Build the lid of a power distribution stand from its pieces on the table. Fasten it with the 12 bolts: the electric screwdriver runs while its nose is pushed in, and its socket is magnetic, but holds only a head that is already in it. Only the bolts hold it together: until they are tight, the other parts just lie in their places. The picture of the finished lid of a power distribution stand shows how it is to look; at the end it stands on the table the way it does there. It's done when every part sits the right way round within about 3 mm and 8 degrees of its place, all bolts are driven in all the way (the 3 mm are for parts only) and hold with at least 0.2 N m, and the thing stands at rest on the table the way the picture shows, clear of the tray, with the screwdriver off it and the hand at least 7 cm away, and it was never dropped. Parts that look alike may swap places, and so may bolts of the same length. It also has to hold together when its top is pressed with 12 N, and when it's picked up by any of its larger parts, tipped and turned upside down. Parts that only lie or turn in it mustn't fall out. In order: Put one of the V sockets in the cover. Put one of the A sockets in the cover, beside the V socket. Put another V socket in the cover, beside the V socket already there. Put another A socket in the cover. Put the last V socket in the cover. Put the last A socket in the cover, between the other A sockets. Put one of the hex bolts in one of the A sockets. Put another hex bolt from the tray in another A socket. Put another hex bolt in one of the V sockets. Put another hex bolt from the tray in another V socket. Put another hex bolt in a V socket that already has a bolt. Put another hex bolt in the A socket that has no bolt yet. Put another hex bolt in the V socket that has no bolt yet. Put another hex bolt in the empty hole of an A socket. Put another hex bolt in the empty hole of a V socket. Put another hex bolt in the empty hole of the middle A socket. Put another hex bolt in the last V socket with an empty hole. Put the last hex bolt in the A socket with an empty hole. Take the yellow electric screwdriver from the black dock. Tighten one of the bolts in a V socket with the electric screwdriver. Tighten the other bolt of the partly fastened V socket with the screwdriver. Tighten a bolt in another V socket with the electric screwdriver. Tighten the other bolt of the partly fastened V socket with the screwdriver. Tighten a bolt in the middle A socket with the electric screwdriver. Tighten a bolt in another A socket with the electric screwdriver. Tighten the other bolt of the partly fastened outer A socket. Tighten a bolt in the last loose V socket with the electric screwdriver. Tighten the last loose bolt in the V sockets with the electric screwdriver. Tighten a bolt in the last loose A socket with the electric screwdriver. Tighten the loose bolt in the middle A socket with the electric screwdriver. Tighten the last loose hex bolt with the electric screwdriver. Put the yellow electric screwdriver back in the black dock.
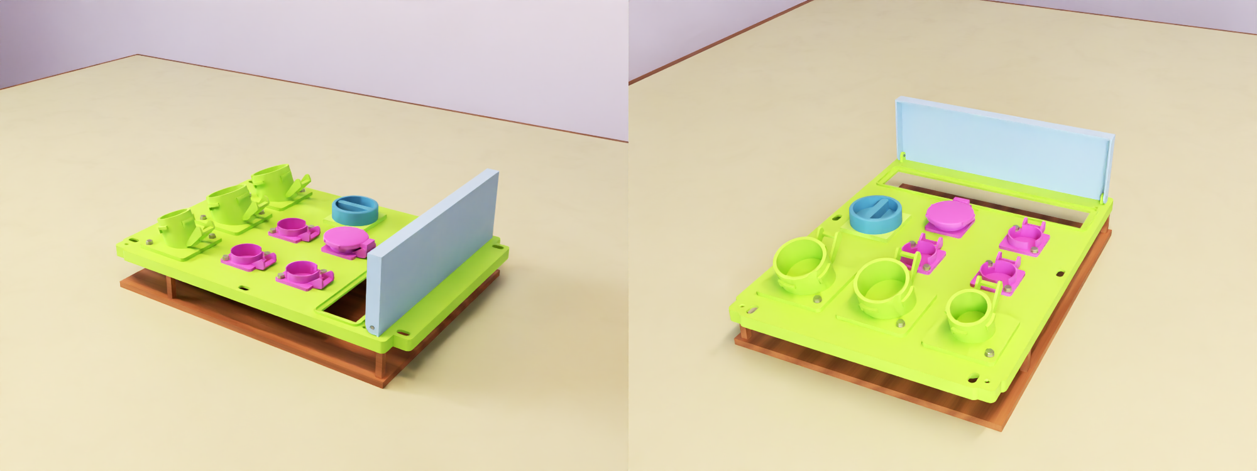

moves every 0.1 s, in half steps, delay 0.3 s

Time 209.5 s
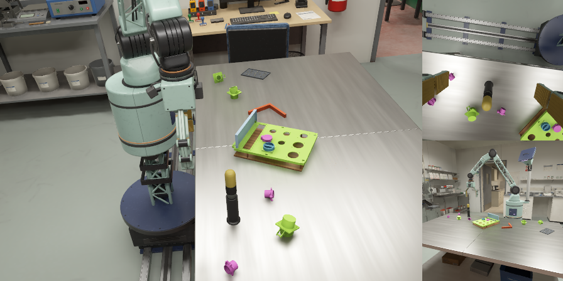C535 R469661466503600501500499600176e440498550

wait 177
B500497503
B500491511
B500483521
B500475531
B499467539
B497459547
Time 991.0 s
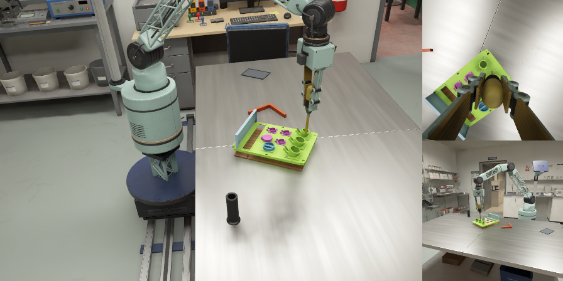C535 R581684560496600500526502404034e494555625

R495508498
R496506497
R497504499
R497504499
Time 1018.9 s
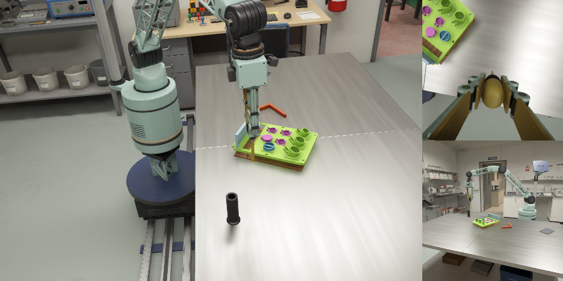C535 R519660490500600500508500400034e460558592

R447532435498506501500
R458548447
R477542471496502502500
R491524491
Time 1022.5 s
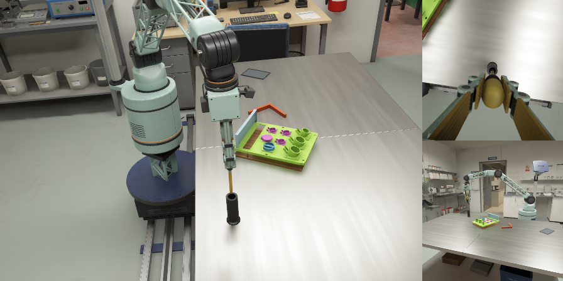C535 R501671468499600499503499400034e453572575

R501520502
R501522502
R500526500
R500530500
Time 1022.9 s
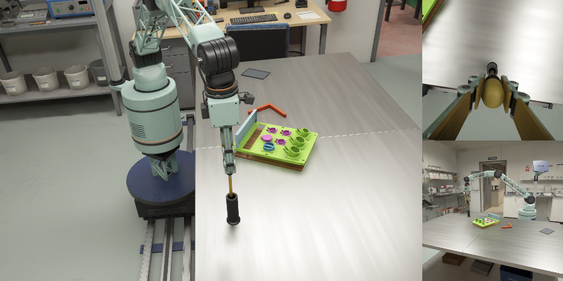C535 R501676468499600499503499400034e453573575

R500528500
R501526502
R501528502
R501528502
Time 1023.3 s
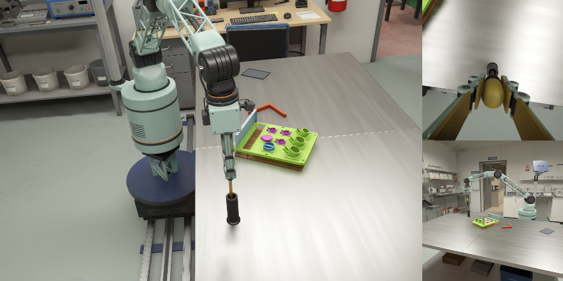C535 R501682468499600499503499400034e453574574

R500526500
R500526500
R498528501
R498528501
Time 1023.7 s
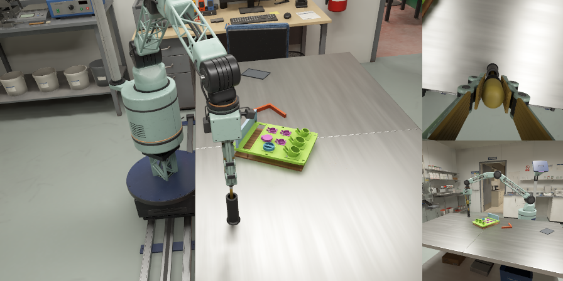C535 R501689469499600499503499400034e454575573

R500526500
R502524499
R500524500
R500518500
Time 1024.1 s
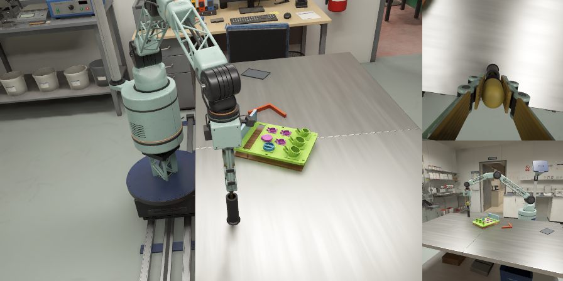C535 R501695469499600499503499400034e454577572

R499514498
R499510498
R499508498
hold
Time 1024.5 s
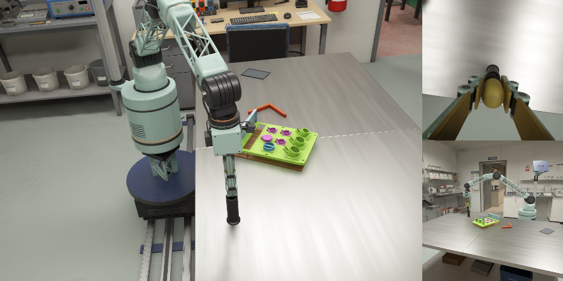C535 R501700469499600499503499400034e454578571

hold
hold
R500498500
hold
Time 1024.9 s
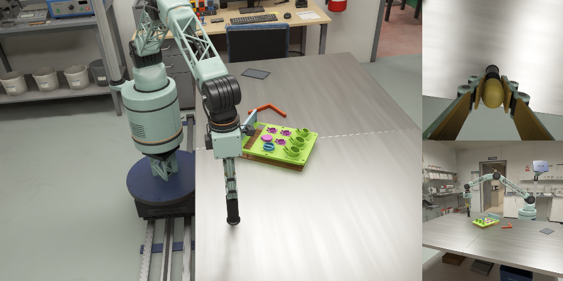C535 R501702468499600499503499400034e455579570

R500500500500500500522
hold
hold
hold
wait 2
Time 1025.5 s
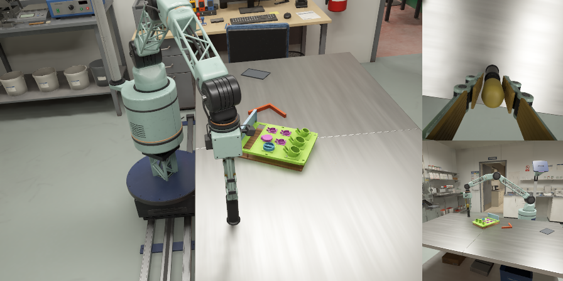C535 R501702468499600499503499400051e454579570

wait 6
R500496500
R500492500
R500484500
R500480500
R500476500
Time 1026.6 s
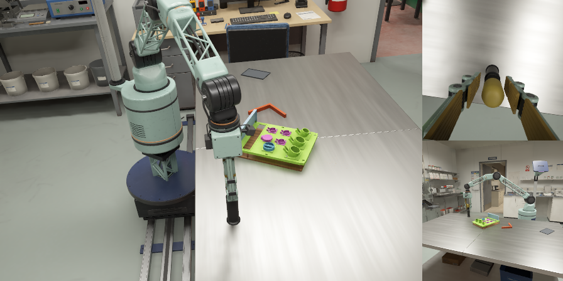C535 R501701468499600499503499400056e454579571

R500472500
R500470500
R498470501
R498472501
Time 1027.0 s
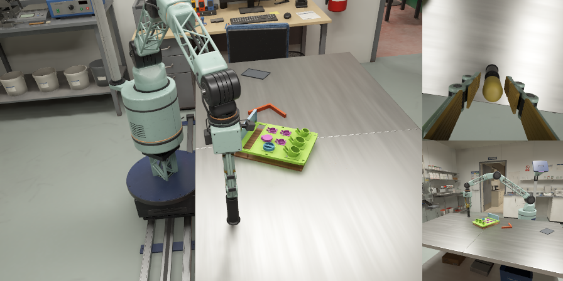C535 R501697468499600499503499400056e454578571

R499470498
R499470498
R500470500
R498470501
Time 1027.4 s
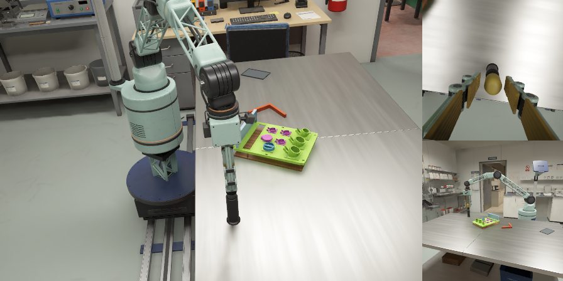C535 R500691468499600499503499400056e453576573

R500470500
R500472500
R500472500
R498472501
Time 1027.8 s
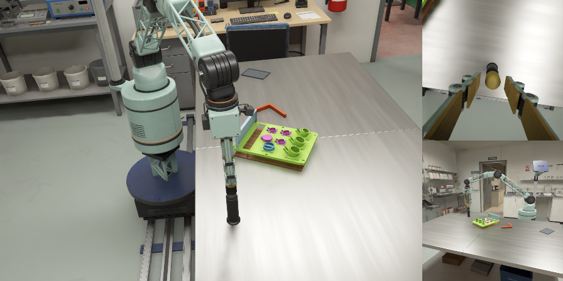C535 R500684468499600499503499400056e453574574

R500472500
R500474500
R497476499
R497484499
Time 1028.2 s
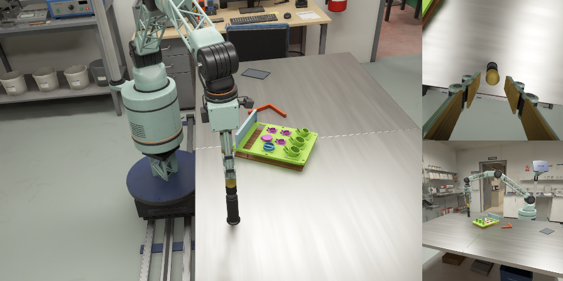C535 R500678468499600499503499400056e452573575

R500488500
hold
R500496500
hold
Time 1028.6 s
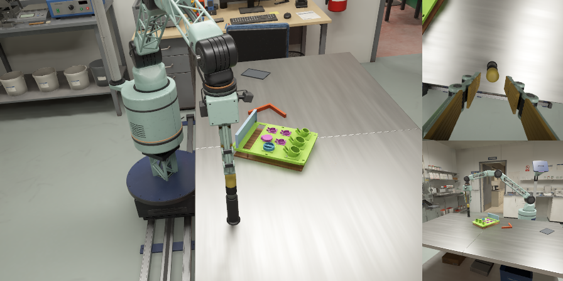C535 R500674468499600499503499400056e452572575

R500500500
hold
hold
hold
hold
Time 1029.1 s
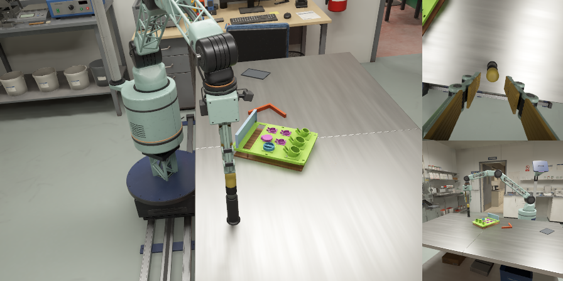C535 R500673468499600499503499400056e452572575

hold
hold
hold
hold
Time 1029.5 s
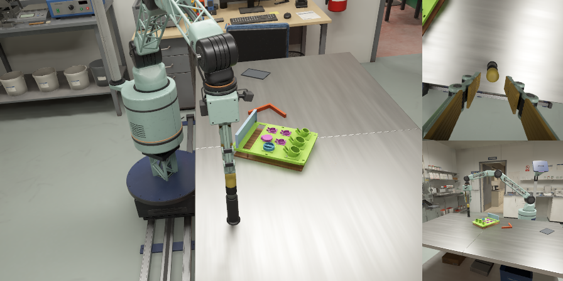C535 R500673468499600499503499400056e452572575

hold
hold
hold
hold
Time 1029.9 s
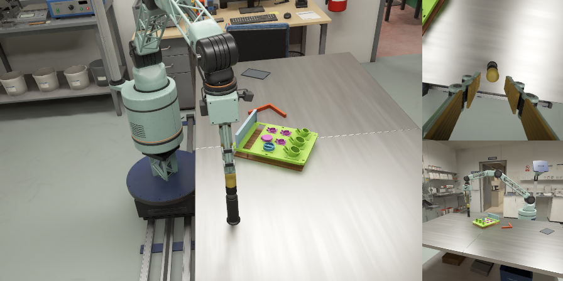C535 R500673468499600499503499400056e452572575

done
